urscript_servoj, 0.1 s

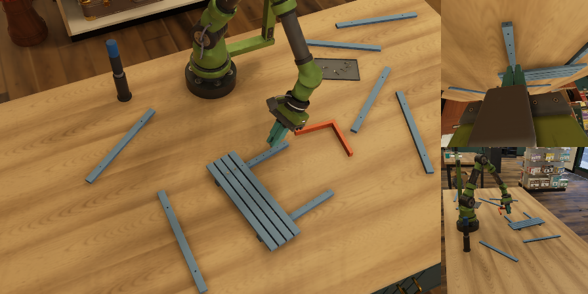R joints -39 23 -14 120 -47 55 -71, 348 55 71, 13 -47 -87, 96 28 0, 6. Camera 1026 -385 1171, -53 22 -82, 38 92 -1
servoj([-0.6746, 0.4087, -0.2474, 2.0932, -0.8242, 0.9622, -1.2423])
rq_move(238)

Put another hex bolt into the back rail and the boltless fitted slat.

servoj([-0.6734, 0.4982, -0.3277, 2.0548, -0.9406, 0.9794, -1.1730])
rq_move(237)
